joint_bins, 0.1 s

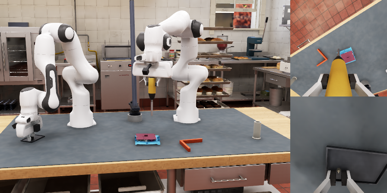R joints -36 21 -4 154 15 5 56, 338 -630 17, -1 0 -100, -93 38 1, 10. L joints 21 12 13 100 -3 65 5, 589 15 356, 5 -3 -100, -50 -87 0, 37. Camera 2123 -259 612, -97 15 -20, 15 99 0

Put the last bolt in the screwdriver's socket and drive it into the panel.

128 128 128 128 128 128 128 32 128 128 128 128 128 128 128 85
